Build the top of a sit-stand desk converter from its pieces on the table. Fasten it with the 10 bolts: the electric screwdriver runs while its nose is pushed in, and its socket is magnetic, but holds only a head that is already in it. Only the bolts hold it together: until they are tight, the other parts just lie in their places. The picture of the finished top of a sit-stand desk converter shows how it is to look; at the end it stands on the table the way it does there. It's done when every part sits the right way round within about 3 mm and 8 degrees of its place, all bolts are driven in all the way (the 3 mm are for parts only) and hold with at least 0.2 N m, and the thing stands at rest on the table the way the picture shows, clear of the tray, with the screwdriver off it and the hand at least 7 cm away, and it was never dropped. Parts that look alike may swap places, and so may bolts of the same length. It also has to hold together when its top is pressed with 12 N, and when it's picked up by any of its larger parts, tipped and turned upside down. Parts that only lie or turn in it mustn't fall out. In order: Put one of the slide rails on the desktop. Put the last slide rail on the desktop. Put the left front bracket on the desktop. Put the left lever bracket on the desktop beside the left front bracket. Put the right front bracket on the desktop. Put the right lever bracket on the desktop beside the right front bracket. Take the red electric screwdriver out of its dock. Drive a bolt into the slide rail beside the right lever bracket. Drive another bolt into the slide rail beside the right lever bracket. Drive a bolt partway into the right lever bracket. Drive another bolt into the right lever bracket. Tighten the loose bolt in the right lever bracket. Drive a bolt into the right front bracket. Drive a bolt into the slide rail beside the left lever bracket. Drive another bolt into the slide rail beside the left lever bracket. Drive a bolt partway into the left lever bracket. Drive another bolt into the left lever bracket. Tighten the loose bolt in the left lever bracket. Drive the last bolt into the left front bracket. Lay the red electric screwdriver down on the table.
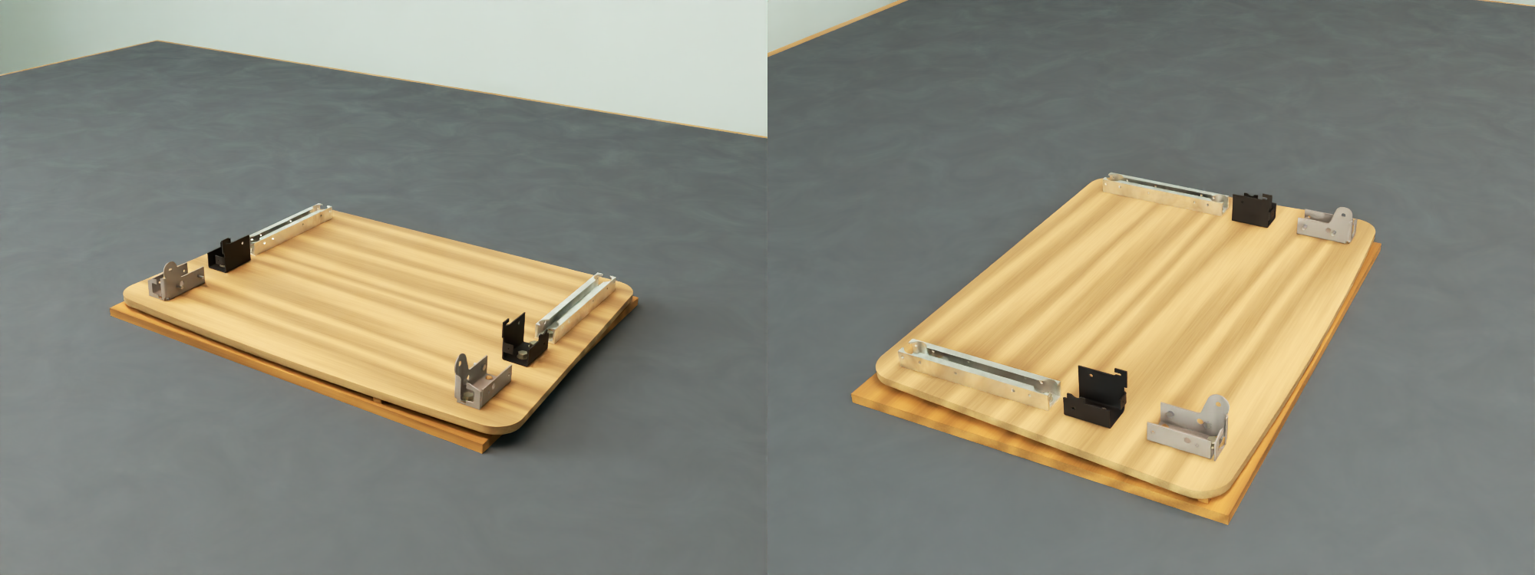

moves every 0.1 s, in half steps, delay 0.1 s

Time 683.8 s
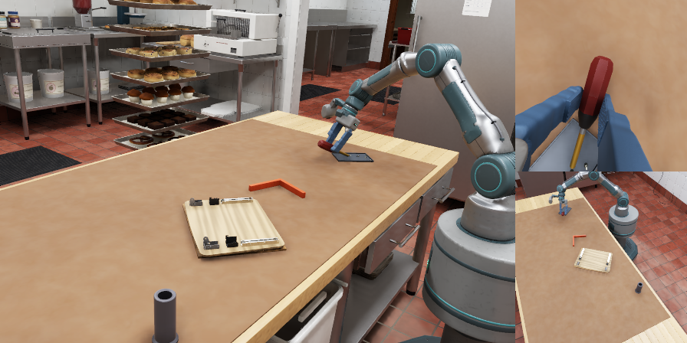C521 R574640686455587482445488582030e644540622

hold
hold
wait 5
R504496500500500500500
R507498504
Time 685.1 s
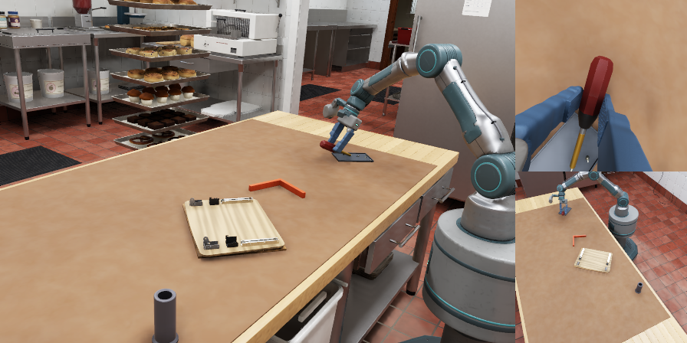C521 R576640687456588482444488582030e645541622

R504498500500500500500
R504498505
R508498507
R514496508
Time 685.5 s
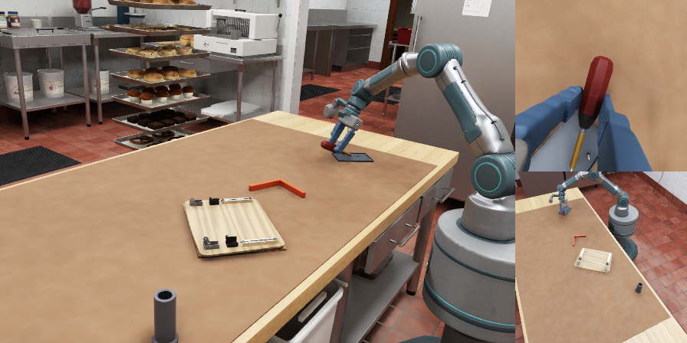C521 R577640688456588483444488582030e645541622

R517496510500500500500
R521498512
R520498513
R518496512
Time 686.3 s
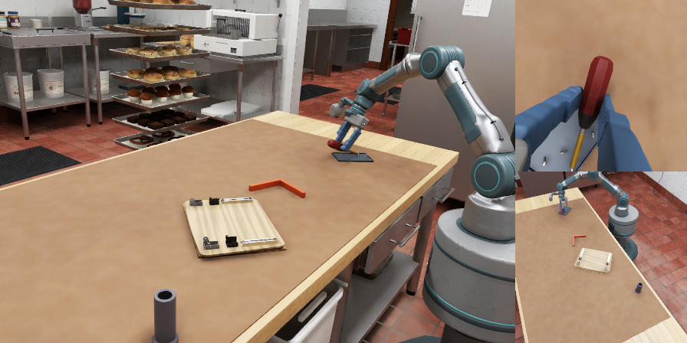C521 R585641694457589483444488582030e648542625

R507498508500506500500
R500498512500512500500
R496498519500520500500
R494498524500524500500
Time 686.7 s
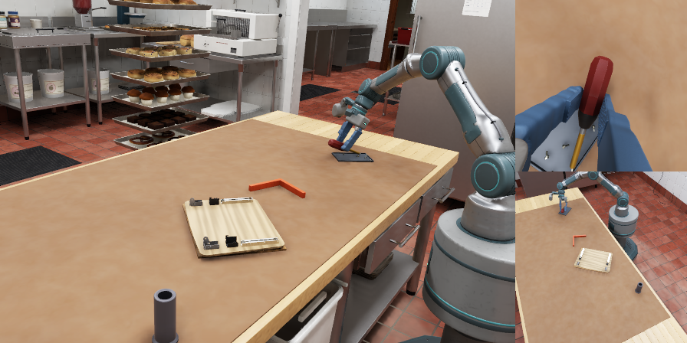C521 R586641697457589486449489585030e649543626

R499496522500522500500
R506496517502516501500
R513496510502508501500
R516496504
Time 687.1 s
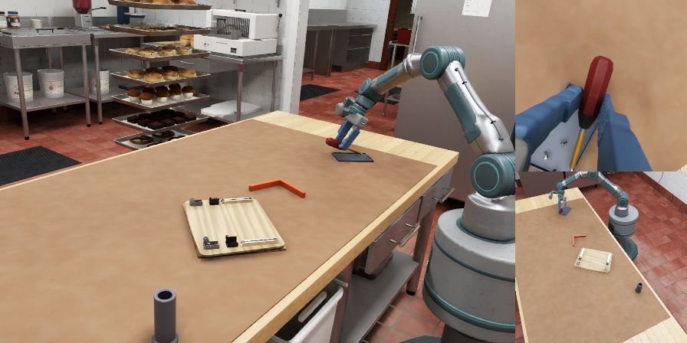C521 R587641702456589493461488591030e649543626

R516496500
R514498499500500500500
R508500498501500498500
R502502497502500497500
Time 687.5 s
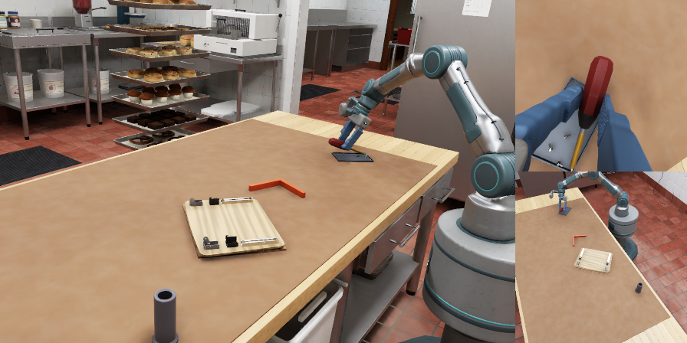C521 R590641702456590493462488592030e650542626

hold
R499498497500500500500
hold
hold
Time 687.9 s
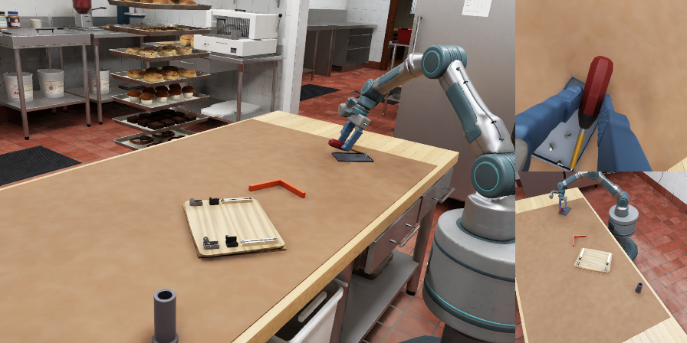C521 R589642702458591494461488591030e650542626

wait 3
R502496497
R504496497
hold
hold
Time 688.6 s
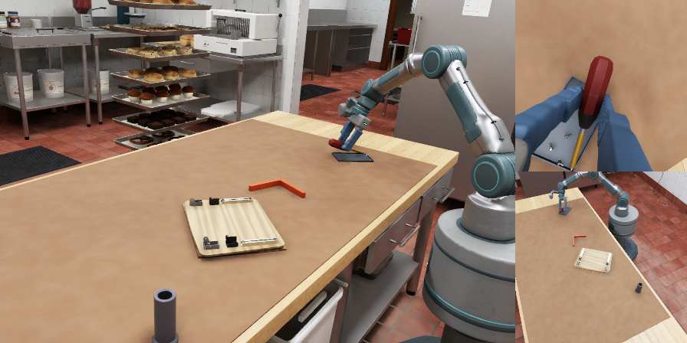C521 R589642702458590494461488591030e650542626

hold
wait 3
R503498499498500499500
R501498498490498497500
R501498498492498498500
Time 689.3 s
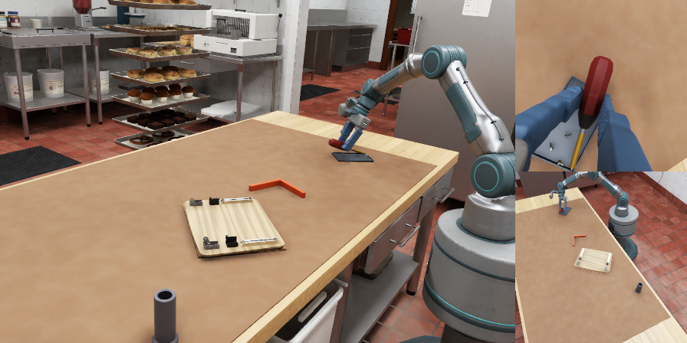C521 R589642702458591493461489591030e650542626

R503496499509504505500
R504494500522508510500
hold
R502496497504502500500
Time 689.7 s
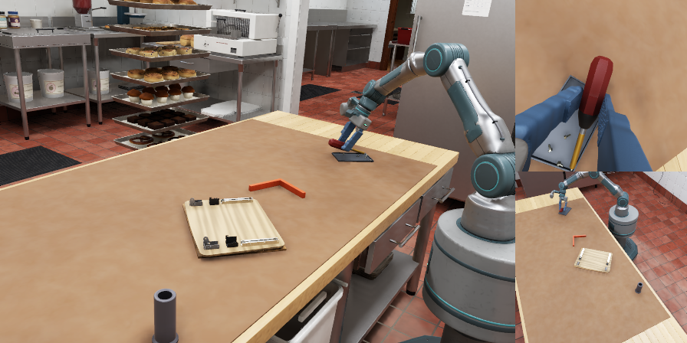C521 R590642702455589500464482591030e651540624

R498492495
R493486492499500502500
R484482489496498500500
R476482486495498497500
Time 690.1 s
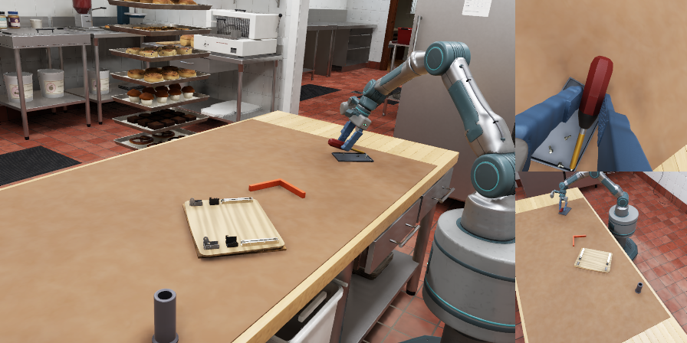C521 R589641701455589500464482592030e651539623

R473482483493498496500
R477484483495498497500
R489490491496498500500
R497494496
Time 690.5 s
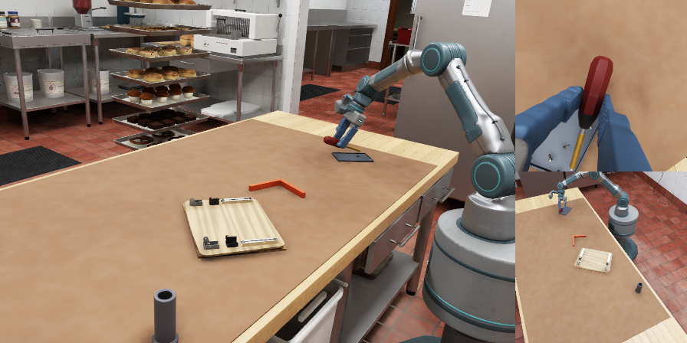C521 R583638699458590495462487592030e648540623

hold
hold
hold
hold
hold
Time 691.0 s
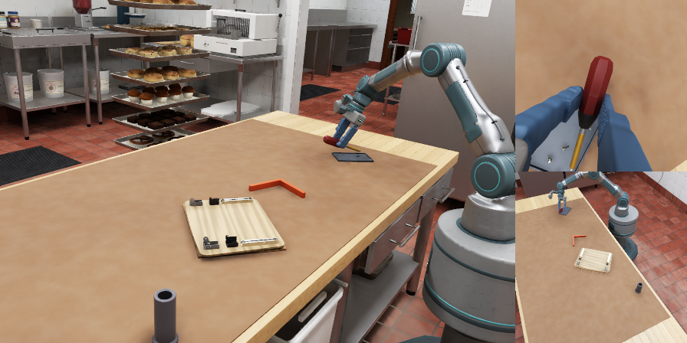C521 R583638699457590494462488592030e648540623

hold
hold
hold
hold
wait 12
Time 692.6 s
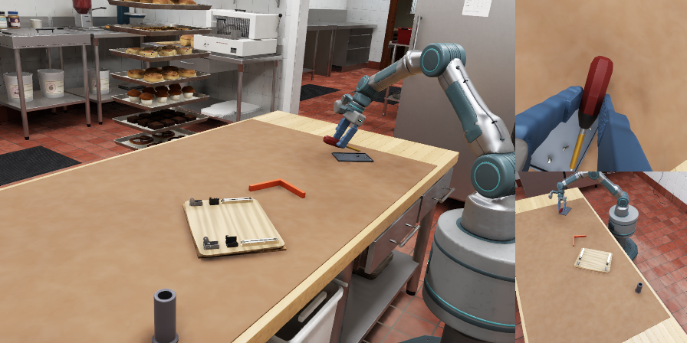C521 R583638699457590494462488592030e648540623

hold
hold
hold
hold
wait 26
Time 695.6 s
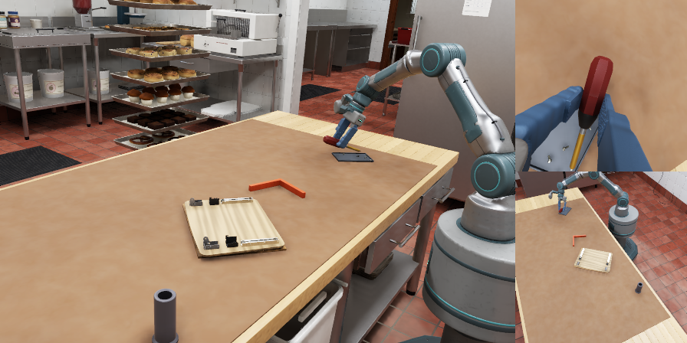C521 R583638699457590494462488592030e648540623

hold
hold
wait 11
R500492496
R493482492
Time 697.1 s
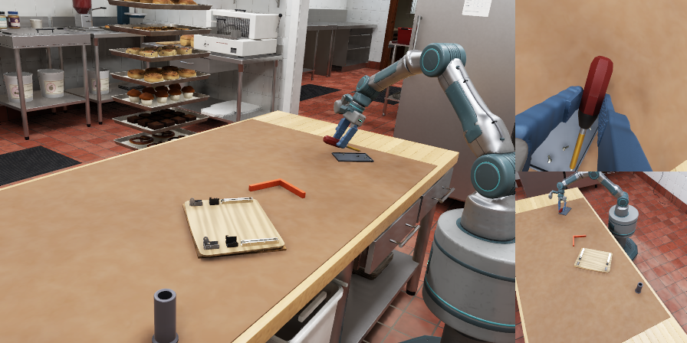C521 R583638699457590494462488592030e648540623

R486470483
R476452473
R466440458499498502500
R454444442498494508500
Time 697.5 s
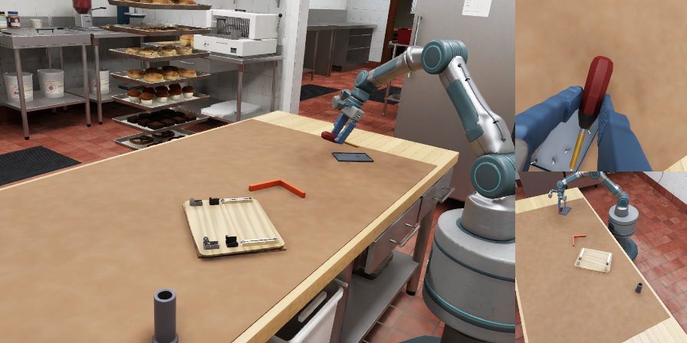C521 R579631695457590494462488592030e647537620

R444458428495492513500
R437468419490492517500
R431474414489490519500
R431476414489490519500
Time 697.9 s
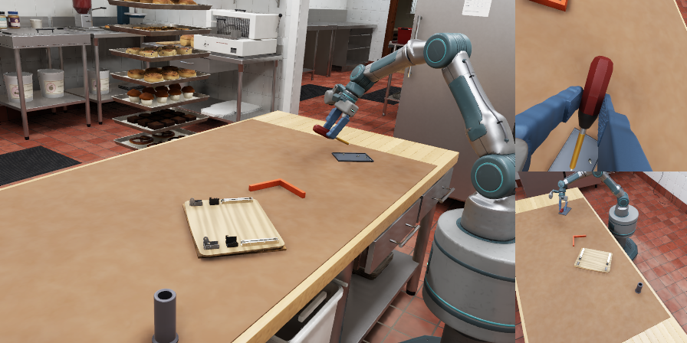C521 R567623680449585488458488590030e646532612

R430476413489490519500
R433474415489490519500
R436476414489490519500
R435476416488490521500
